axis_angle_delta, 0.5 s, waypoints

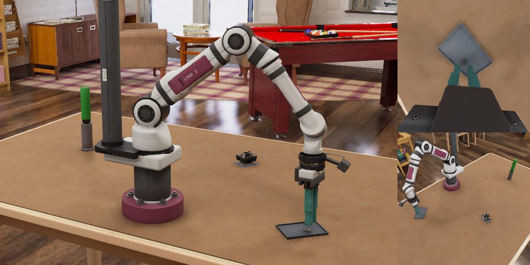R 78 -425 39, -5 -5 -100, 100 -8 -5, 16. Camera -1351 -843 701, 85 44 -28, 46 -89 1

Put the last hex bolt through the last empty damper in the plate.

position: -0.3 -0.4 -2.2; rotation: -0.52 0.21 0.83 1.7
